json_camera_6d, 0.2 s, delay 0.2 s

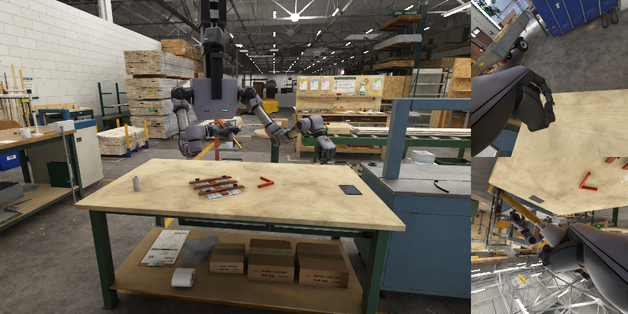R 18 -157 1248, 83 -55 -12, 44 51 74, 0, tips 35 62 104, 21 37 68, 5 36 69, -11 31 65, -25 29 62. L 452 31 1335, 0 97 25, -42 -23 88, 0, tips 15 -42 108, 21 -53 109, 5 -44 68, -11 -41 61, -27 -38 55. Base. Camera 1384, 0 -97 -26
{"right": {"position": [0.018, -0.157, 1.248], "rotation": [0.349, 0.664, -0.662, 0.443, 0.505, 0.741], "gripper": 0.000, "thumb": [0.035, 0.062, 0.104], "index": [0.021, 0.037, 0.068], "middle": [0.005, 0.036, 0.069], "ring": [-0.011, 0.031, 0.065], "little": [-0.025, 0.029, 0.062]}, "left": {"position": [0.452, 0.031, 1.335], "rotation": [-0.908, 0.109, -0.405, -0.420, -0.230, 0.878], "gripper": 0.000, "thumb": [0.015, -0.042, 0.108], "index": [0.021, -0.053, 0.109], "middle": [0.005, -0.044, 0.068], "ring": [-0.011, -0.041, 0.061], "little": [-0.027, -0.038, 0.055]}, "base": [0.000, 0.000, 0.000]}

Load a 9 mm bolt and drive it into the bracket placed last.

{"right": {"position": [0.018, -0.166, 1.245], "rotation": [0.345, 0.666, -0.661, 0.442, 0.506, 0.741], "gripper": 0.000, "thumb": [0.034, 0.065, 0.102], "index": [0.022, 0.046, 0.056], "middle": [0.005, 0.046, 0.058], "ring": [-0.012, 0.042, 0.052], "little": [-0.027, 0.039, 0.044]}, "left": {"position": [0.451, 0.023, 1.333], "rotation": [-0.907, 0.112, -0.406, -0.421, -0.227, 0.878], "gripper": 0.000, "thumb": [0.017, -0.043, 0.107], "index": [0.021, -0.049, 0.106], "middle": [0.005, -0.044, 0.068], "ring": [-0.012, -0.041, 0.061], "little": [-0.027, -0.038, 0.055]}, "base": [0.000, 0.000, 0.000]}
